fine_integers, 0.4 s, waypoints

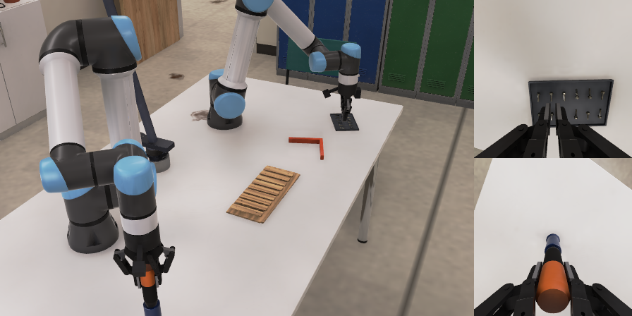R 435 -635 183, 1 -1 -100, -86 -50 0, 33. L 526 594 51, 0 1 -100, -44 90 1, 7. Camera 1014 -1300 1013, -40 76 -52, 89 45 -2
43486,-63498,18269,27171,-15595,234,3328,52631,59430,5120,7165,-30580,-170,749

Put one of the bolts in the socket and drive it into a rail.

43486,-63498,18269,27153,-15586,226,1469,52686,59137,2722,7087,-30633,-155,874
